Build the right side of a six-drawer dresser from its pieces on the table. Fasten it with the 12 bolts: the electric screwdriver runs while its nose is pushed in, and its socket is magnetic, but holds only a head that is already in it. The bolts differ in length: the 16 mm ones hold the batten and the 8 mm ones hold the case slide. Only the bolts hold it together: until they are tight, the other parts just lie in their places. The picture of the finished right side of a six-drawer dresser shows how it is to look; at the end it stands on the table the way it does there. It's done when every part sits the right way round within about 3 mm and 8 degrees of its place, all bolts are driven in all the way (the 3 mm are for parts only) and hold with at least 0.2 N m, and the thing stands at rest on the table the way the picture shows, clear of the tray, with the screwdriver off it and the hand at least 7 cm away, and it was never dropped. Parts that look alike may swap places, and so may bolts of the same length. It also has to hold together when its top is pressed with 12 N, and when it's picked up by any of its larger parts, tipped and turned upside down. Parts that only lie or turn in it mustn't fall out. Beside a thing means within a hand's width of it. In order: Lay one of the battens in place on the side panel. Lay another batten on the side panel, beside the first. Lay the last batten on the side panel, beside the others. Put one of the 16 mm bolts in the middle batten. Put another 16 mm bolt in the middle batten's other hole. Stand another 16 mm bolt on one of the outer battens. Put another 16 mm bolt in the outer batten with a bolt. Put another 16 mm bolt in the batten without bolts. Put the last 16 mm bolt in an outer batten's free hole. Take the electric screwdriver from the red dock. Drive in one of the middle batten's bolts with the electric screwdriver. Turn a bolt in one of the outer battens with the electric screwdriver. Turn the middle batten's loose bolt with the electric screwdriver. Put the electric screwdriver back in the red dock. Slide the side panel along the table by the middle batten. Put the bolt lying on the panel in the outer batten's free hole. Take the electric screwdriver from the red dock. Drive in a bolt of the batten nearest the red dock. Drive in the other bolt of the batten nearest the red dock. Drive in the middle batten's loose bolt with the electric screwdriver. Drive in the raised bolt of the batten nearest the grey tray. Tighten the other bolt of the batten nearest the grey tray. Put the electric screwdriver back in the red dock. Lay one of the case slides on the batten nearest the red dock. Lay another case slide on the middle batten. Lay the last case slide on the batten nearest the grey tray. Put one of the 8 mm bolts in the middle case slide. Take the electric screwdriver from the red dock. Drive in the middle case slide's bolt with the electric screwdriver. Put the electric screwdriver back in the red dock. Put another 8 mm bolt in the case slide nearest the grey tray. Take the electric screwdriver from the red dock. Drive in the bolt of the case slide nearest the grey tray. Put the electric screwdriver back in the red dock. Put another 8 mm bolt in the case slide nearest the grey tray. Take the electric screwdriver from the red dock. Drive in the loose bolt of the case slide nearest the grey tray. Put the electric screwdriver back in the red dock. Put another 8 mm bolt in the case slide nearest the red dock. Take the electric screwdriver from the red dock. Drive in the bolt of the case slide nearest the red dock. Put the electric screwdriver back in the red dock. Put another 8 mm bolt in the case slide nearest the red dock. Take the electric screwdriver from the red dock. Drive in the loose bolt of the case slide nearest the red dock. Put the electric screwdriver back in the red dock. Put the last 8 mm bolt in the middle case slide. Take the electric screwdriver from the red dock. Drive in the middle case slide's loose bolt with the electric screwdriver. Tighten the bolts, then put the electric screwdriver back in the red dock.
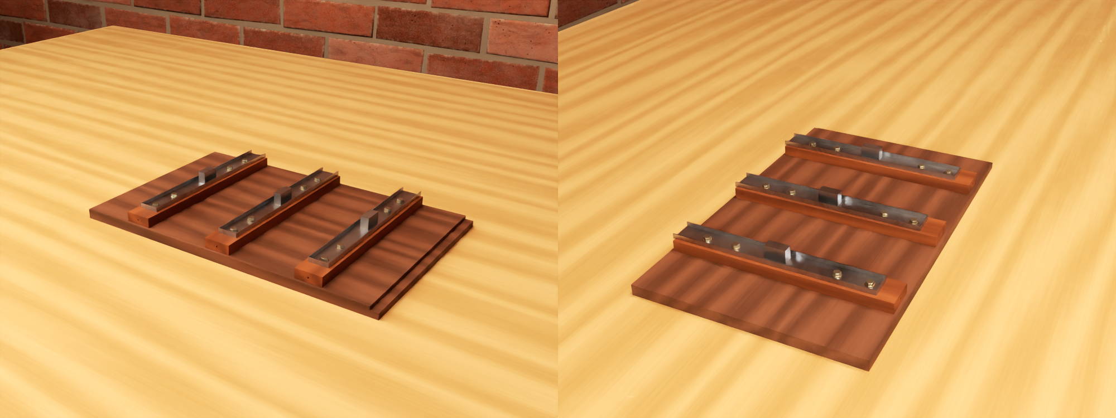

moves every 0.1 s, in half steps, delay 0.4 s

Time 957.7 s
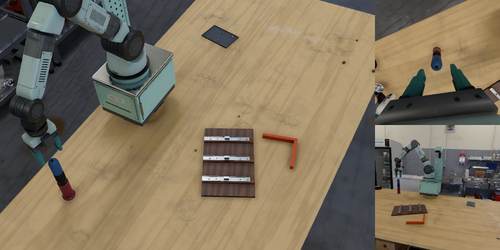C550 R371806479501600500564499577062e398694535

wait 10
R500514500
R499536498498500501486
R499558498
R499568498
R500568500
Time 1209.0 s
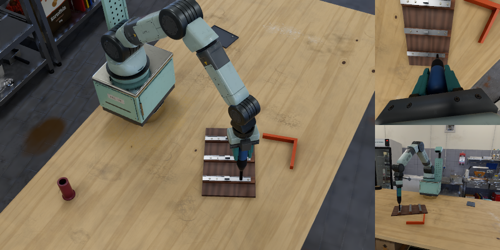C550 R527825487500600500599500517035e483714532

R498508501
hold
R500508500
hold
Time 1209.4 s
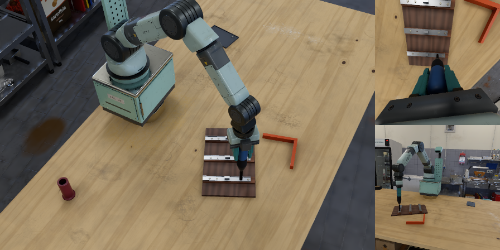C550 R527825487500600500599500517035e483714532

hold
hold
hold
hold
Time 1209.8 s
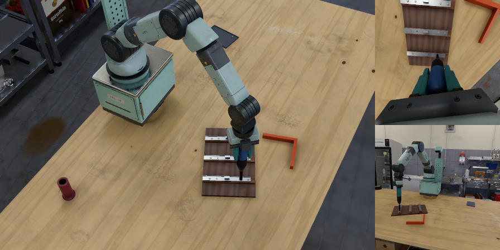C550 R527825487500600500598500517035e483714532

hold
hold
hold
Re510506507
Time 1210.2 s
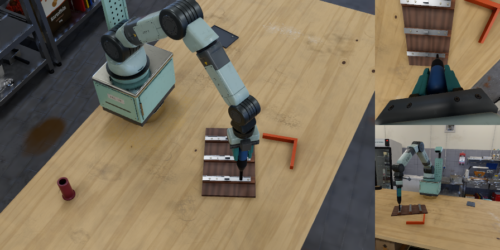C550 R527825487500600500598500517035e483714532

hold
hold
hold
hold
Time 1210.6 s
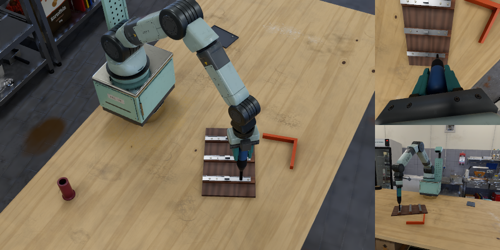C550 R527825487500600500599500517035e483714532

hold
hold
hold
hold
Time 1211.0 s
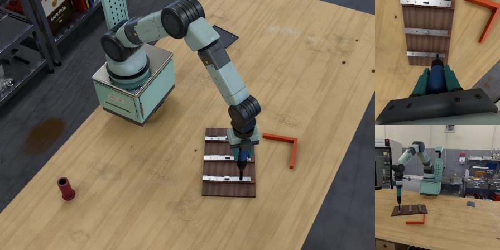C550 R527825487500600500599500517035e484715533

R496506502499500498500
R493502503498500495500
R481500502499500487500
R471502500500500480500
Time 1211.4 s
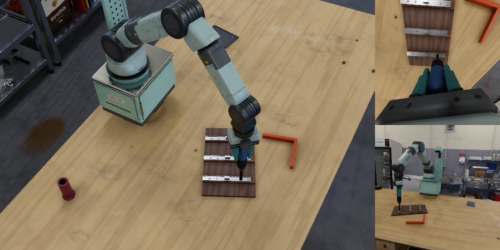C550 R527825487500600500599500517035e484715533

R466504498502502475500
R463506497503500472500
R462508498502500471500
R462510500503500472500
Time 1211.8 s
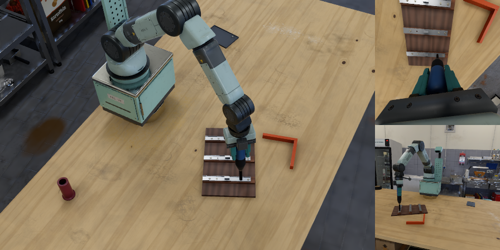C550 R524825487507600499598494517035e481712533

R469512499503500477500
R471512498502500479500
R479504498501500488500
R488494499500500496500
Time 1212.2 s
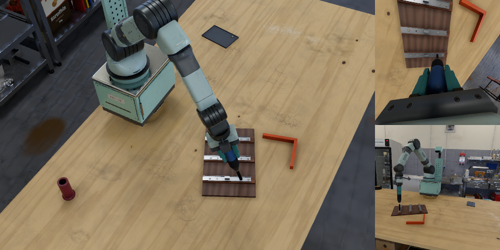C550 R517826487528596500595473517035e465707524

R497484499
R503474501499500503500
R502470499501502506500
R499464498500500509500
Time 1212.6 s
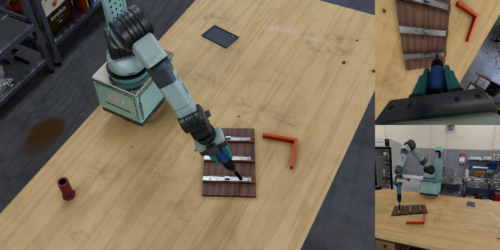C550 R512827486541591501590460517035e449708514

R479464492500500509500
R447468485499500507500
R416472479499502507500
R400472478499500507500
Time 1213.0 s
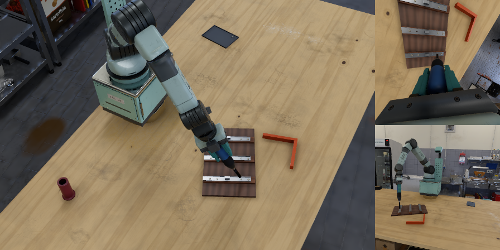C550 R512822486537593501591463516035e451705518

R393472477499500507500
R388474476499500507500
R391476477502500508500
R390476480502500508500
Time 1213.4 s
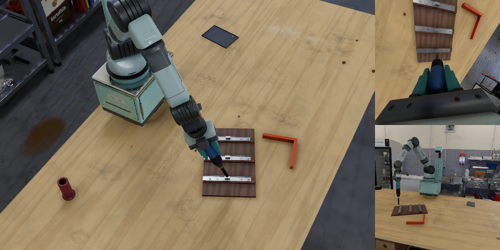C550 R500816484532595500593468516035e448699524

R391476482500500509500
R388476485499500507500
R390478486499500507500
R387478488500500509500
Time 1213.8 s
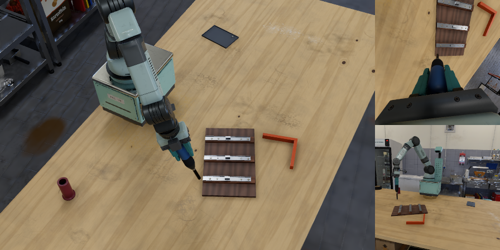C550 R477811479527596501595473517035e438694528

R387480492500500509500
R385480493500500509500
R386482495500500509500
R388484496500500509500
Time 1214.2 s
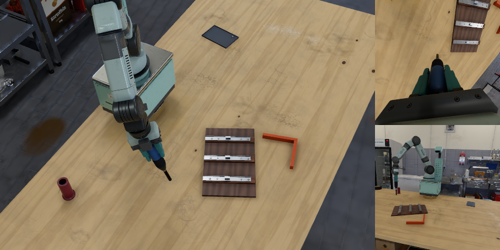C550 R454807476522598500596479517035e430691532

R384484496498500510500
R387484499499500507500
R384484500499500507500
R386488501500500509500
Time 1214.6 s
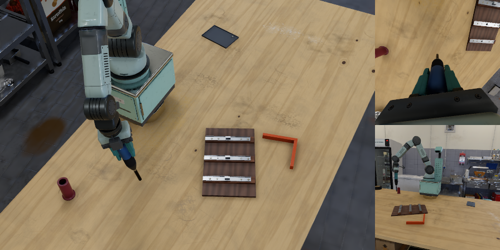C550 R430803476515599500597485517035e423689535

R384488502500500509500
R384490507500500509500
R389492507498500510500
R398494507500500509500e464508499
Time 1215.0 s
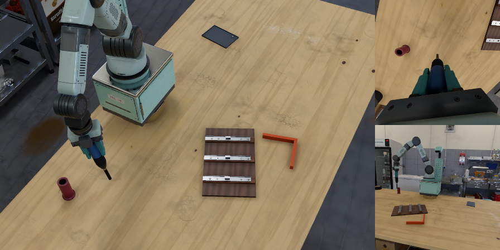C550 R407800476510599499598490517035e417689537

R414498509499500507500
R428500506500500504500
R452508505500500504500
R473514504
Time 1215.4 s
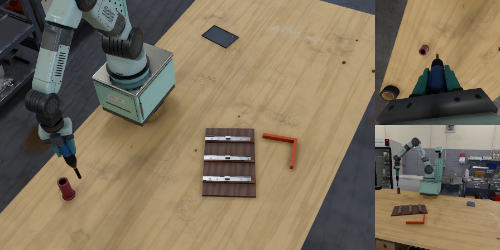C550 R384799477503600499598497517035e411690536

R490514502
hold
hold
hold
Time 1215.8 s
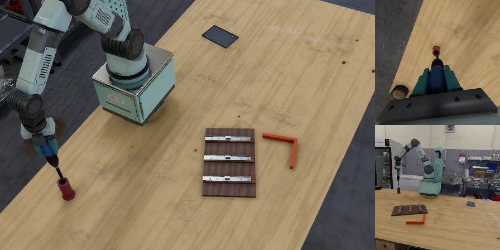C550 R371800479500600499599500517035e405692535

hold
hold
hold
hold
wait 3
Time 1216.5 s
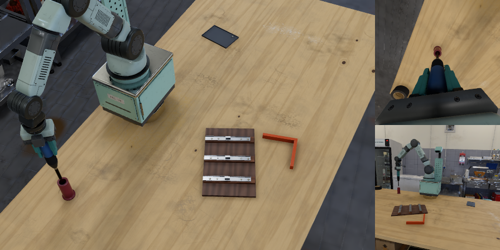C550 R370801479500600499599500517035e404693534

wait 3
R500508500
R500526500
R501546502
R500558500
R500564500
R498560501
R498552501
R500542500
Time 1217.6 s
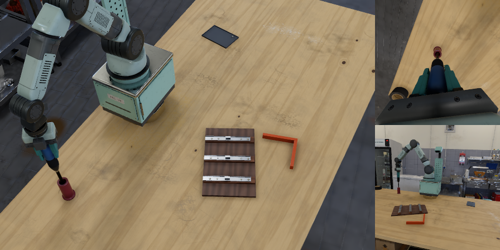C550 R370807479500600499599500517035e403695532

R500532500
R500522500
R501520502
R501518502
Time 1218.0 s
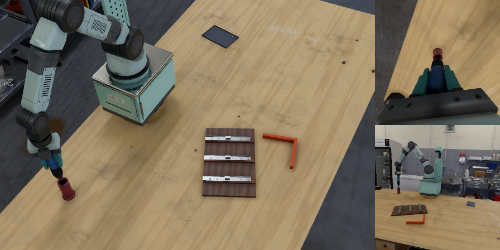C550 R370819479500600499599500517035e399700526

R500514500
hold
hold
hold
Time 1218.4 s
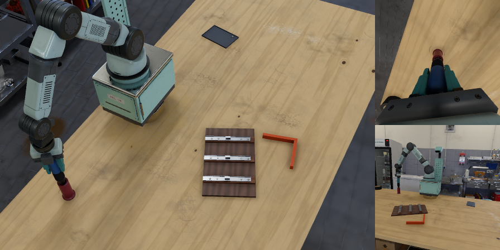C550 R370826479500600499599500517035e397703522

hold
hold
hold
hold
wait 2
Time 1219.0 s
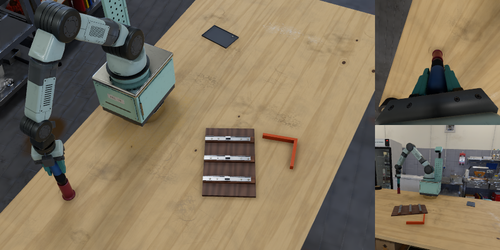C550 R370828479500600499599500517035e397704521

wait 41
R500500500498500501523
hold
hold
hold
hold
hold
R500490500
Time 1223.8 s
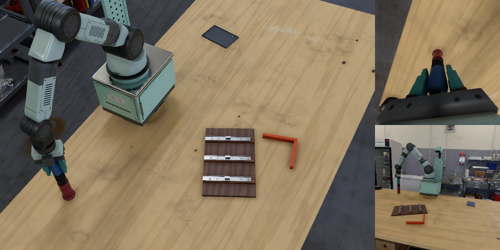C550 R370828479500600498599500517051e397704522

R498466501
R498440501
R500420500
R509416496503496501460
R525424487503488501460
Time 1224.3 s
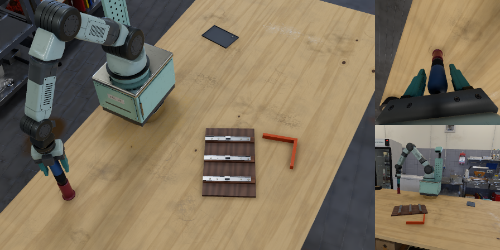C550 R370826479500600498599500517058e397704522

R550450475502478499460
R577484462500464500466
R597508453503454501500
R604518453503452501500
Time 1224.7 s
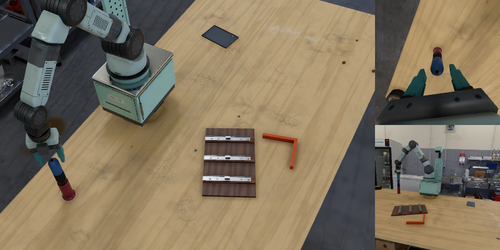C550 R371810478499600499598501519051e402697529

R605518456501452502500
R608518462501452502500
R609518470501452502500
R611520478501452502500
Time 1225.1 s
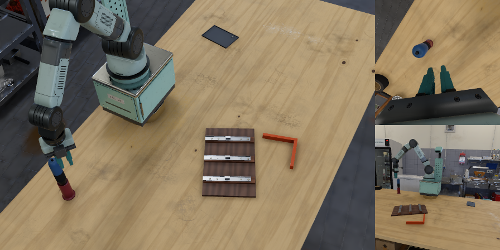C550 R387807470499600500590501544016e408695529

R610518485501452502500
R611518489501454502500
R612516491501454502500
R611516489498454501500
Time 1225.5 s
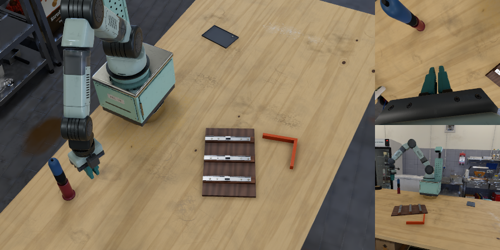C550 R410811463498600500569501572010e416697523

R609516492498454501500
R610516500501454502500
R612518510501452502500e542516485
R608518521499454503500
